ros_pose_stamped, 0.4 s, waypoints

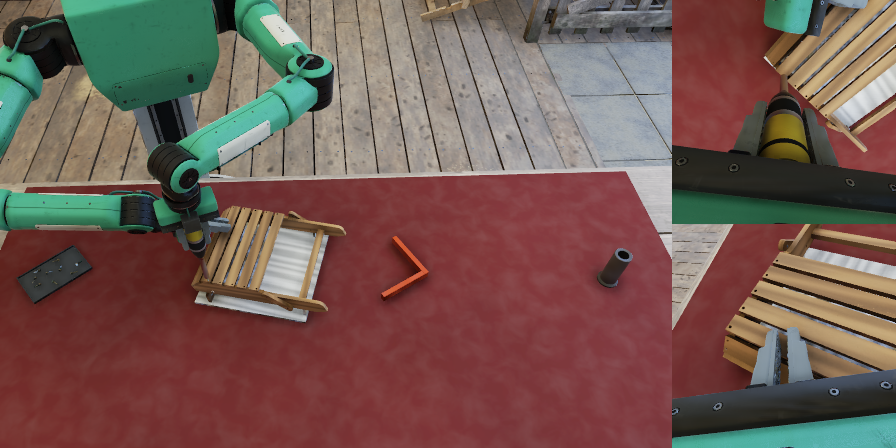R 519 21 99, 2 82 -57, 100 -2 -1, 8. L 643 -57 227, -1 0 -100, 3 100 0, 34. Base. Camera 1401 -94 1136, -58 27 -77, 41 91 1
right_pose: {position: {x: 0.5187, y: 0.0205, z: 0.0989}, orientation: {x: -0.636, y: -0.619, z: -0.328, w: 0.324}}
right_gripper: {position: 0.0081}
left_pose: {position: {x: 0.6432, y: -0.0568, z: 0.2270}, orientation: {x: -0.015, y: -1.000, z: 0.001, w: 0.003}}
left_gripper: {position: 0.0341}
base: {forward: 0.0000, left: 0.0000, turn_left: 0.000}

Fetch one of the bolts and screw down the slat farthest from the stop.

right_pose: {position: {x: 0.5189, y: 0.0204, z: 0.0988}, orientation: {x: -0.636, y: -0.619, z: -0.328, w: 0.324}}
right_gripper: {position: 0.0091}
left_pose: {position: {x: 0.6443, y: -0.0553, z: 0.2253}, orientation: {x: -0.015, y: -1.000, z: -0.001, w: 0.001}}
left_gripper: {position: 0.0003}
base: {forward: -0.0001, left: -0.0001, turn_left: 0.000}
